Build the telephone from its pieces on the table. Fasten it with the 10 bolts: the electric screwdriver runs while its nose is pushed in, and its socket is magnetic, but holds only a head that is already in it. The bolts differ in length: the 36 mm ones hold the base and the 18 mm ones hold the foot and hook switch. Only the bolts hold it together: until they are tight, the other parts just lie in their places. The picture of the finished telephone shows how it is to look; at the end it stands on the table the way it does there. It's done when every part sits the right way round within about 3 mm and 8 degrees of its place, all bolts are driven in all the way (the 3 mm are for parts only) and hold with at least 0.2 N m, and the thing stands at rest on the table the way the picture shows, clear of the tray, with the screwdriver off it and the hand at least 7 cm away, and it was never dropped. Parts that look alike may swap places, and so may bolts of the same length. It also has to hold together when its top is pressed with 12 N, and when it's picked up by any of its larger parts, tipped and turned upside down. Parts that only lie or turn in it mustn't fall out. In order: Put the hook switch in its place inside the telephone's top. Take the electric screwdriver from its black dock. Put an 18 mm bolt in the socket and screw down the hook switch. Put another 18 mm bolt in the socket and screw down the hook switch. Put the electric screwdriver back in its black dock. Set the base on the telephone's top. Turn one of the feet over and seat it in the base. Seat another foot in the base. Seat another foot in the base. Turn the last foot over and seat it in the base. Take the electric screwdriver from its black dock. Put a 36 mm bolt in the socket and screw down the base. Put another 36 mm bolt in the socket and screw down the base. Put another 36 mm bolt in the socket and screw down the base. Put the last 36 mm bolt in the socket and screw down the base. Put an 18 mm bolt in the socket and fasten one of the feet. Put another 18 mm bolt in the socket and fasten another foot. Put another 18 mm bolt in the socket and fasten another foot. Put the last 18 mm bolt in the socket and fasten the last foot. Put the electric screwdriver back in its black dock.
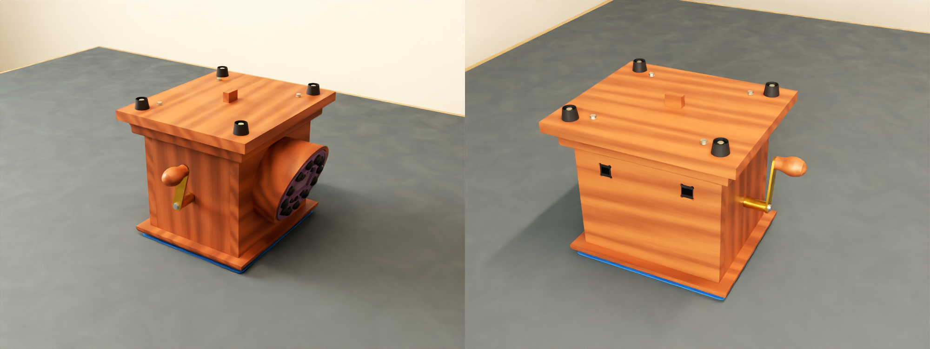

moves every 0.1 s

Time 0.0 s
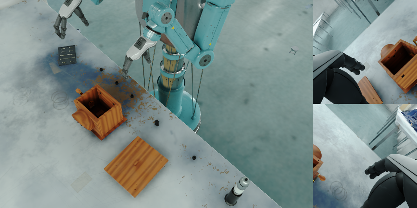C553 R414669471499600499427499432096t515488623i521606624m504606625e425669542 L480679428500600500573500568096t515512623i521394624m504394625e542686454

hold
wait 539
R500503500 L500503500
R500509500e503512497 L500509500e499509502
R500517500e505523494 L500517500e496519502
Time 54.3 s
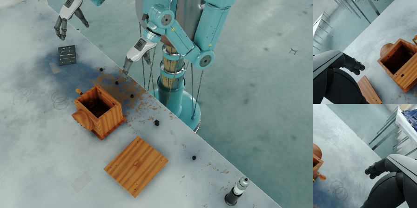C553 R414671471499600499427499432096t515488623i521606624m504606625e426670542 L480681428500600500573500568096t515512623i521394624m504394625e543687455

R500524499e504531493 L500524500e495527502
R499528499e503534494 L499528499e495530501
R500531500e500536495 L500531500e495533501
R500531500e491533497 L500531500500500500500e494536500
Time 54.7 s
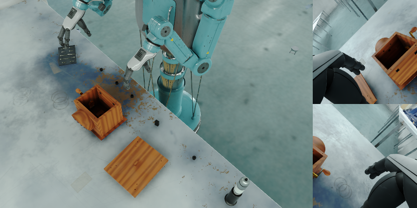C553 R414683471500600500427499432096t515488623i521606624m504606625e428683540 L480693428500600500573500568096t515512623i521394624m504394625e542698456

R500529500500500500500e483528499 L500529500e491536499
R499524500e480524499 L500524500e489534499
R500517501e481519498 L501517501e487529501
Re485512497 L501509501e487520503
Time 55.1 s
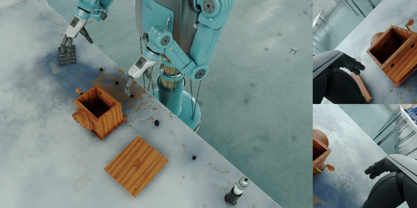C553 R414692471499600500427499432096t515488623i521606624m504606625e423692542 L480702428500600500573500568096t515512623i521394624m504394625e541709458

L500502500
hold
hold
hold
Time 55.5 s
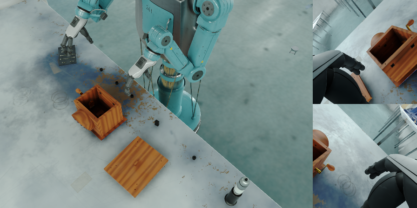C553 R414692471499600500427499432096t515488623i521606624m504606625e421693541 L480702428500600500573500568096t515512623i521394624m504394625e538711458

hold
hold
hold
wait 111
Li498500500m500512501
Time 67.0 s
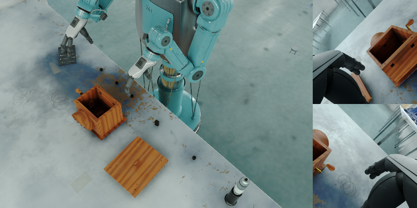C553 R414692471500600500427499432096t515488623i521606624m504606625e421693541 L480702428500600500573500568096t515512623i521394624m504394625e538711458

Li496500500m500543488
Li495500500m501559464
Lm502545454
Li498500500m502521464
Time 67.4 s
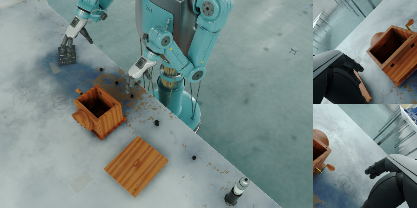C553 R414692471500600500427499432096t515488623i521606624m504606625e421693541 L480702428500600500573500568074t515512623i517395624m505451594e538711458

Lm501505484
Lm500502493
Lm500500496
hold
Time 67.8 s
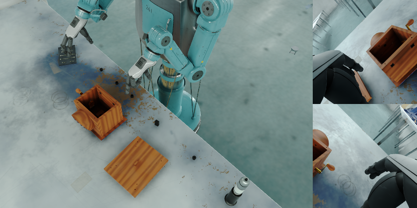C553 R414692471500600500427499432096t515488623i521606624m504606625e421693541 L480702428500600500573500568072t515512623i516395624m506456576e538711458

hold
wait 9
L500501500499501500500t500496501i499503501
L501503499499503499500t500491501i499509501
L503507498498505498500t500489501i500511501e513501491
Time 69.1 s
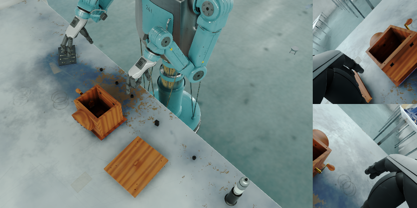C553 R414692471500600500427499432096t515488623i521606624m504606625e421693541 L480703428501600499575500567066t515508624i515398625m506456575e539711458

L506512496496508497500t500487500i500512500e525501483
L507515495494512496500t500488500i500512500e533499477
L508517494493514496500t500487500i500513500e536497477
L509519494492515496500t500486500i500513500
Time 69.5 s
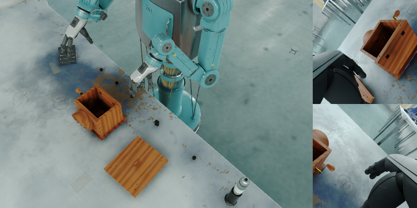C553 R414692471500600500427499432096t515488623i521606624m504606625e421693541 L483710425506599489585501552040t515491624i515417625m506456575e551711450

L509519494492516496500t500494500i500504500m500500499
L509519495492516496500t501485499i501513499m500500497
L510518495492515497500t501475495i502524495
L510518496492515497500t502469492i503530492m500500497
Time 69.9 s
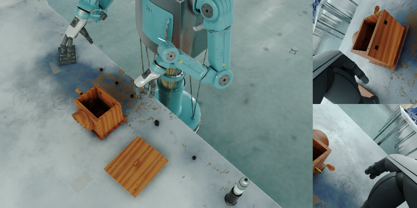C553 R414692471500600500427499432096t515488623i521606624m504606625e421693541 L487717422508597476595500532009t516470622i516437623m506456572e566708446

L510518495491515498500t499506501i499494501m500501500
L509518495491515499500i498482504m500500502
L510517496491515499500
L510516497491516499500m500500502
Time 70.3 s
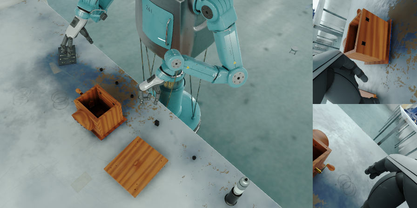C553 R414692471500600500427499432096t515488623i521606624m504606625e421693541 L491724420503592462600500510025t515480624i515425625m506456573e579704444

L509516498491516500500t500503500
L509517498491515500500
L510517499491515501500
L510517499491515501500
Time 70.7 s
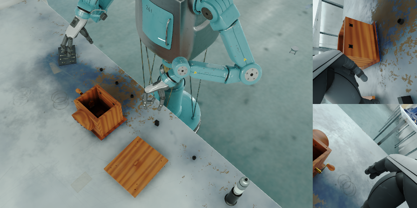C553 R414692471500600500427499432096t515488623i521606624m504606625e421693541 L495731419493587450599501487027t515482624i515424625m506457574e591696441

L510517500491515502500
L510516501492515502500
L511516502492515503500
L511515502492515503500
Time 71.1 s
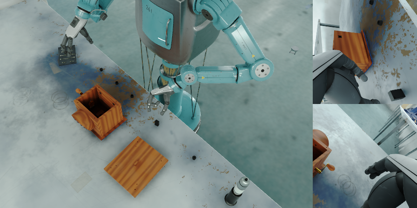C553 R414692471500600500427499432096t515488623i521606624m504606625e421693541 L498738419479579443594501466027t515482624i515424625m506457574e600688439

L512516503491515504500
L511516503492515504500
L509517503494512503500
L506516502496509502500
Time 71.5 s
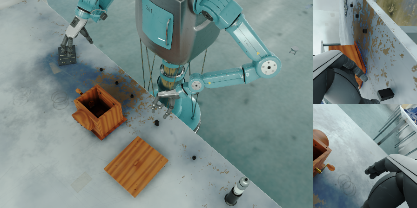C553 R414692471500600500427499432096t515488623i521606624m504606625e421693541 L502743420465573441587500450027t515482624i515424625m506457574e605681437

L503513502498505501500
L501509501
hold
L500501500500500500500
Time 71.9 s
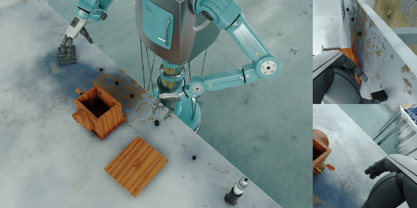C553 R414692471500600500427499432096t515488623i521606624m504606625e421693541 L502747421462571441584500446027t515482624i515424625m506457574e605682437

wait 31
L500501500
L499502499
L498504496
L497507493
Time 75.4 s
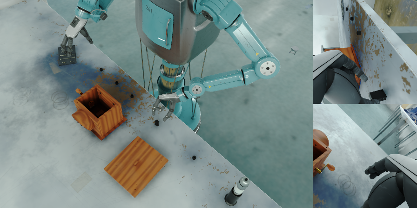C553 R414692471500600500427499432096t515488623i521606624m504606625e421693541 L502748420462571441584500446027t515482624i515424625m506457574e605682437

L496510491
L496511490
L496509491t500499500i500502500
L497507494t500496500i500503500
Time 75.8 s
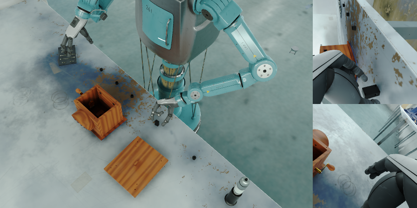C553 R414692471500600500427499432096t515488623i521606624m504606625e421693541 L500752416462571441584500446026t515481624i515425625m506457574e602684435

L497505497t501492499i501507499m500500497
L498503498t500500501i500501500m500499500
Lt500502500i500499500m500500501
hold
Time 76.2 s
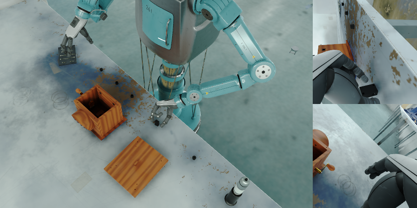C553 R414692471500600500427499432096t515488623i521606624m504606625e421693541 L500754415462571441584500446023t515480624i515427625m506456574e601684434

Lt500498500i500501501
Lt500495500i500504500
hold
Lt500495500i500506500
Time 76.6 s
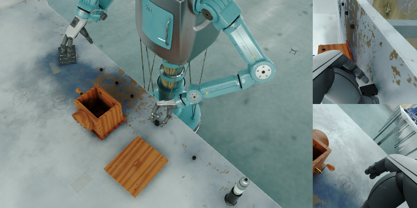C553 R414692471500600500427499432096t515488623i521606624m504606625e421693541 L500754415462571441584500446018t515476624i515430625m506457575e601684434

L500501500t500496500
Li500504500
L500500500t500497499i500503499m500500499
Lt500492498i500507498m500500497
Li500507498
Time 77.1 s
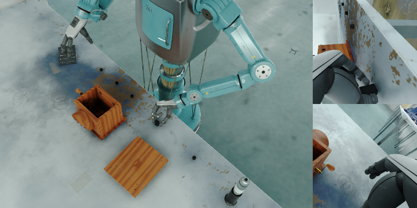C553 R414692471500600500427499432096t515488623i521606624m504606625e421693541 L500754415462571441584500446009t515470624i516436625m506457573e601684434

Lt501491498i501508498m500500497
Lt501493498i501507498m500500497
Lm500500497
Lt500493498i501507498m500500497
Li501508498m500500497
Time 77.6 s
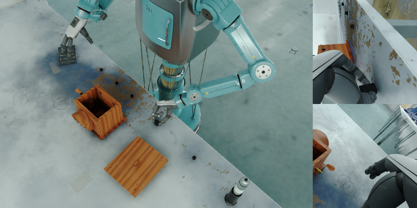C553 R414692471500600500427499432096t515488623i521606624m504606625e421693541 L500754415462571441584500446004t516467623i516438624m506457569e601684434

Lm500500497
Lt501492498m500500497
Lm500500497
hold
Lm500499498
hold
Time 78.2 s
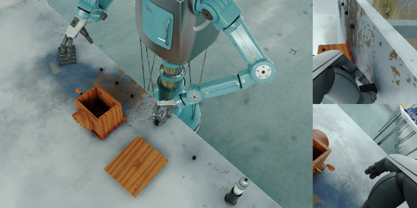C553 R414692471500600500427499432096t515488623i521606624m504606625e421693541 L500754415462571441584500446005t515467623i516439624m507456563e601684434

L500498500m500499499
L500496500
L500494500501499500500
L499494499504499498500
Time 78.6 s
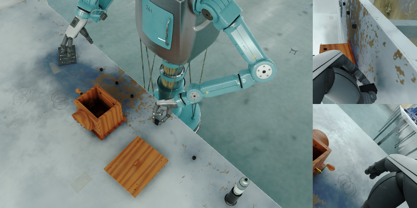C553 R414692471500600500427499432096t515488623i521606624m504606625e421693541 L500752415463572441585501447005t515467623i516439624m507455563e601684434

L499495499507499495500
L498496498510498493500
L499498498513497492500
L499499497515497491500
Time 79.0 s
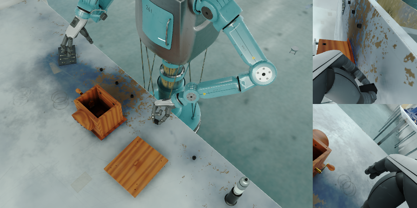C553 R414692471500600500427499432096t515488623i521606624m504606625e421693541 L499751415472583453586500450005t515467623i516439624m507455563e598679424

L499499497516497490500
L499499497516497490500
L498499497516497491500
L498500497517497491500
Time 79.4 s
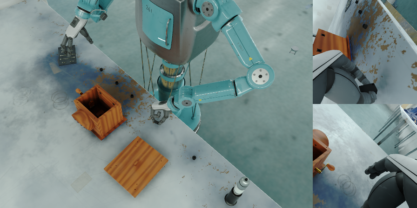C553 R414692471499600500427499432096t515488623i521606624m504606625e421693541 L499751414484594470588500453005t515467623i516439624m507455563e591673414

L498500497517497491500
L498500497517497492500
L498500498517497492500
L498500497517497492500
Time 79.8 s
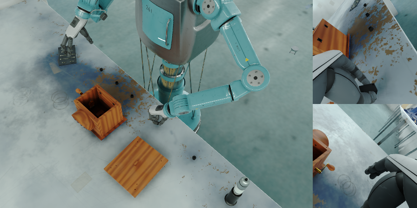C553 R414692471500600500427499432096t515488623i521606624m504606625e421693541 L499752414498600496591500458005t515467623i516439624m507455563e585672409

L498500497517497492500
L498501497517497492500
L498501498517497492500
L499502497516497492500
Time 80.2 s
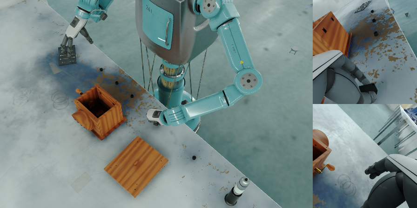C553 R414692471500600500427499432096t515488623i521606624m504606625e421693541 L499752414508598521592500462005t515467623i516439624m507455563e579675408

L499502497516496493500
L499502497517496493500
L498502497517497493500
L498502497517497493500
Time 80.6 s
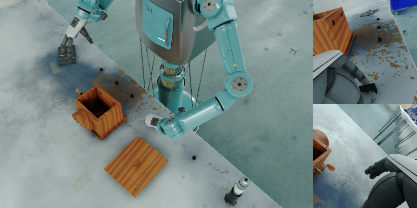C553 R414692471500600500427499432096t515488623i521606624m504606625e421693541 L499752413516588544594500466005t515467623i516439624m507455563e571680408

L499503497516497493500
L500503497516497494500
L500503498515497495500i501508498
L499502498511498496500
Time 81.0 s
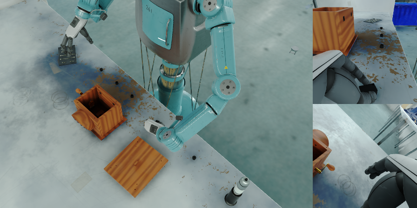C553 R414692471500600500427499432096t515488623i521606624m504606625e421693541 L499753413519575564596500471005t515466623i516439624m507455563e562684409

L499501499507499497500
L500501499504500498500i502509497
hold
hold
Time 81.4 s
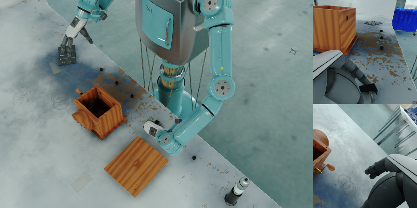C553 R414692471500600500427499432096t515488623i521606624m504606625e421693541 L499753413521571568596500471005t515467623i516439624m507455563e557685410

Lt501491498
hold
hold
hold
hold
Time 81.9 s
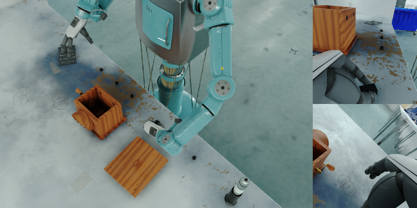C553 R414692471500600500427499432096t515488623i521606624m504606625e421693541 L499753413521571567596500471005t515467624i516439624m507455563e557685410

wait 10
L500501500500499500500t502491497
L500503501500498500500
L501504501500497500500
L501504500500497500500i500508498
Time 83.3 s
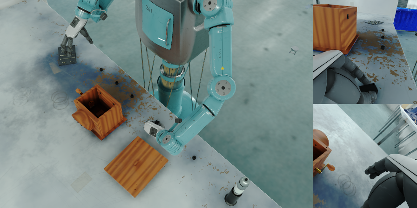C553 R414692471500600500427499432096t515488623i521606624m504606625e421693541 L499754413520571568596500472005t516467623i516439624m507455563e558686410

L500504499
L500504500499499500500i501508498
Li501509498
Lt500494499i501505499
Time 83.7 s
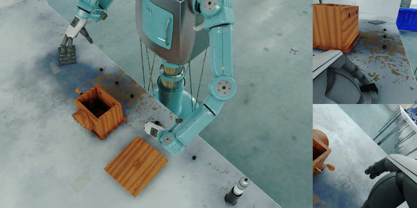C553 R414692471500600500427499432096t515488623i521606624m504606625e421693541 L499755413518571568597500475005t517467623i516440624m507455563e559686411

Lt500499500i500501500
Lt499500500i500499500
Lt499501500i499498500
Lt499501500i499497500
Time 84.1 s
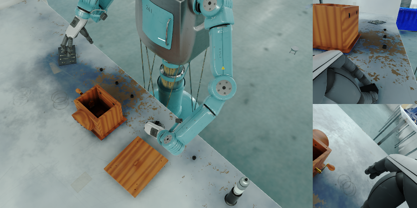C553 R414692471500600500427499432096t515488623i521606624m504606625e421693541 L499755413517571568597500475006t517468624i516439624m507455563e559686410

Lt499502499i499496500
Lt499509500i499490501m500500502
Lt498511500i499487501m500503504
Lt498512501i499485502m500501507
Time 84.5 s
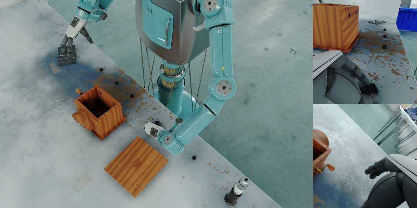C553 R414692471500600500427499432096t515488623i521606624m504606625e421693541 L499755413518571568597500475014t517474624i516435624m507456565e559686411

Lt497509500i499485501m500500506
Lt497507501i499487501m500500506
Lm500500505
Lt497508500i499489500
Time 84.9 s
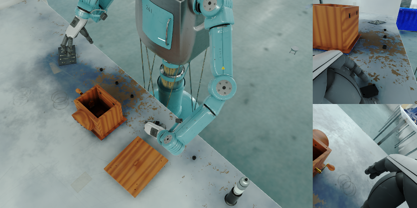C553 R414692471500600500427499432096t515488623i521606624m504606625e421693541 L499755413517571568597500475025t516481624i516424625m507457571e559686410

L501503501i498491500
L501501501t496508500i498493500
L501497501t498501500i499501500
L500492501t500497500i500504500
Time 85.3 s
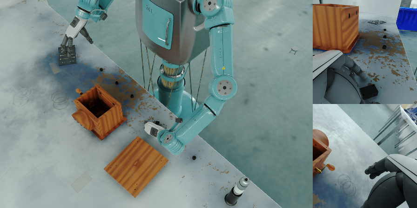C553 R414692471500600500427499432096t515488623i521606624m504606625e421693541 L499754413518571568597500475035t515487624i515417625m507457574e560686410

L500487500
L500486500t501497500i501505500
L500489500t501496500
L500493500t501492499i501508499m500500498
